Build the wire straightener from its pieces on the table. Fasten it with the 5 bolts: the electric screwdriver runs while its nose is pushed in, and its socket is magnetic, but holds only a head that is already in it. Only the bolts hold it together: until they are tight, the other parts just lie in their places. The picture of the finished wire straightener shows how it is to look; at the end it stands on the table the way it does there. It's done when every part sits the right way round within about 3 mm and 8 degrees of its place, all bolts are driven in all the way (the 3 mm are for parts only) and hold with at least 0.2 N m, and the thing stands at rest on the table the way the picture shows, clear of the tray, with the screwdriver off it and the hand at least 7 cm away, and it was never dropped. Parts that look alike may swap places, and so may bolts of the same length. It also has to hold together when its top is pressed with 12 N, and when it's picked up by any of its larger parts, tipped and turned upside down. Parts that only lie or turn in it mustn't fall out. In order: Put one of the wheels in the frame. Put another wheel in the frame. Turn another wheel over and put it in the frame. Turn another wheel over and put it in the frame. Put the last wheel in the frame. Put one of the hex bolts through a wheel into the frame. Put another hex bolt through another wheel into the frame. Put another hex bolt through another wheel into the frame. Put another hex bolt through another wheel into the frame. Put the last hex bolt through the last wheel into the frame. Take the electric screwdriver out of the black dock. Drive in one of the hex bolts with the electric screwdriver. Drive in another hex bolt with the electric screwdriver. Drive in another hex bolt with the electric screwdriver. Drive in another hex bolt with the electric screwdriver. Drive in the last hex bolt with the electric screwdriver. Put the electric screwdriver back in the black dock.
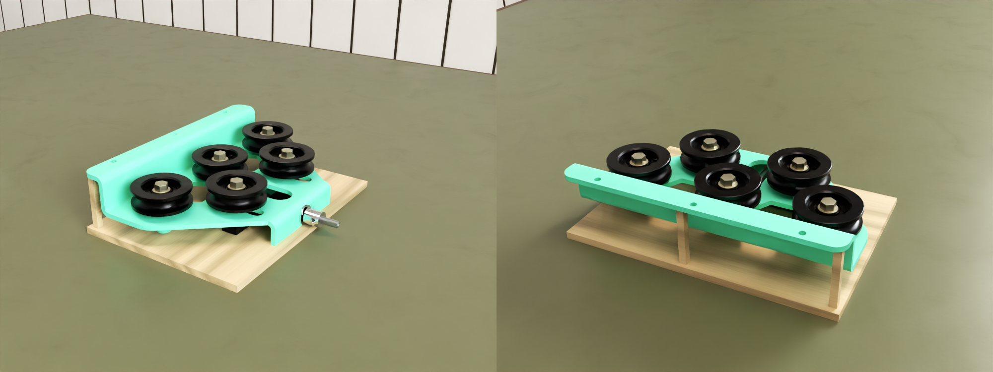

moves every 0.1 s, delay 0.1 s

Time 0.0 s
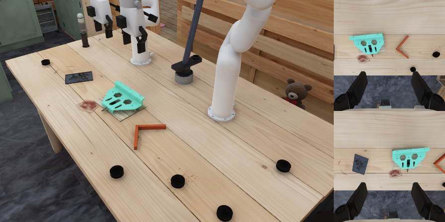C538 R427626553500600500562500422089e451566657 L467617497500600500562500422089e573563498

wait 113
L500500500500500500477
L500502497
L499505492500499500500
L497513483500497500500
L496520475500496500500
L495526466500495500500
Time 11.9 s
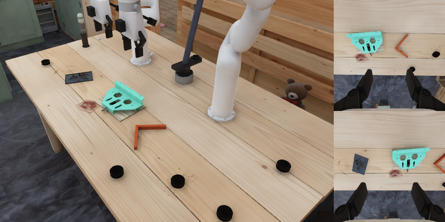C538 R427626553500600500562500422089e451566657 L466620492500600500564500423065e573563498

L493526461500495500500
L493529460500495500500
L493529459500494501500
L493531458500494501500
L492532457500494500500
